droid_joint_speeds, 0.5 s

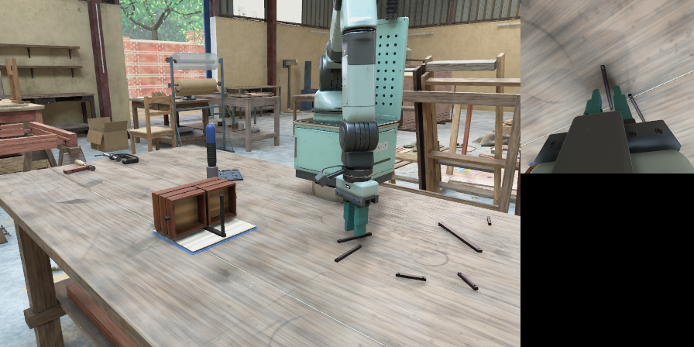R joints -39 53 3 122 -7 6 -114, 277 223 28, -3 1 -100, 32 95 0, 25. Camera 1030 668 389, -68 -69 -26, -71 70 -1

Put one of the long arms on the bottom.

[-0.07, 0.03, -0.05, 0.00, 0.00, -0.05, 0.03, 0.80]
